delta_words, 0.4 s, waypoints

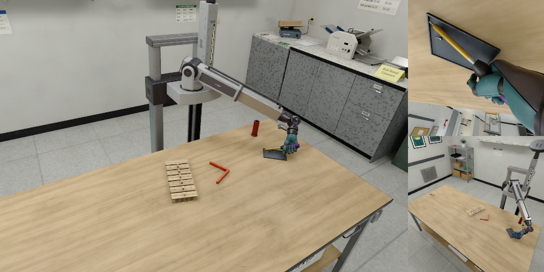R 582 993 1384, -35 0 -94, 17 98 -6, 0, tips 36 65 102, 19 32 73, 5 29 74, -8 26 68, -20 28 66. Base. Camera 1815, 4 55 84, 100 -6 0

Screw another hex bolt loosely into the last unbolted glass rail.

R away 2 tipaway 0t498503498i500499495m500500500r500500495l502501486 B500500500
